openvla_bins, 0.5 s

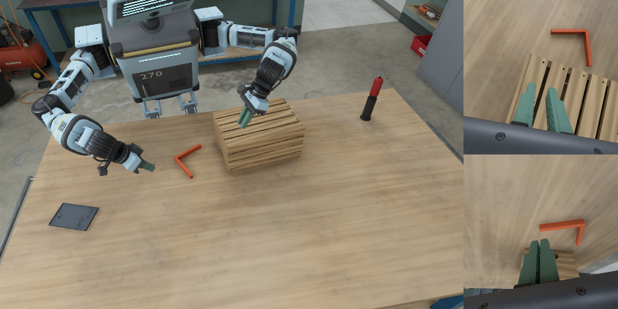R -284 44 1044, 48 36 80, -64 -48 60, 2. L 38 -113 1073, -41 75 52, -38 -66 65, 16. Base. Camera 931, -4 -68 -73

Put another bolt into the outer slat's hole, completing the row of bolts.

205 80 127 162 177 144 0 66 142 108 118 109 147 37 128 128 128
